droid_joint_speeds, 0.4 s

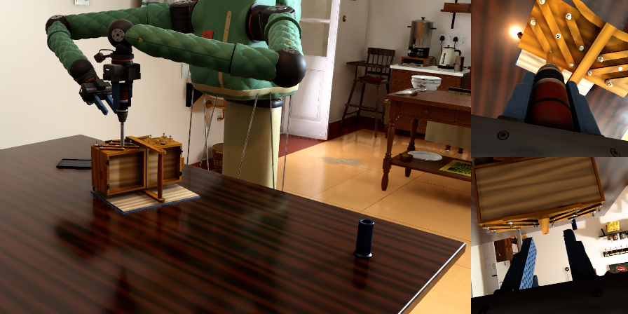R joints 79 53 -99 117 -71 27 140, 673 -46 238, 8 83 -56, -99 10 0, 33. L joints 75 40 -73 101 80 -99 149, 797 154 306, 0 0 -100, -100 0 0, 35. Torso joints 757. Camera 1955 1449 631, -78 -57 -27, -60 80 5

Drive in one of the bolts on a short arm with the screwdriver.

[0.00, 0.00, 0.00, 0.00, 0.00, 0.00, 0.00, 0.70, 0.00, 0.00, 0.00, 0.00, 0.00, 0.00, 0.00, 0.77, 0.000]
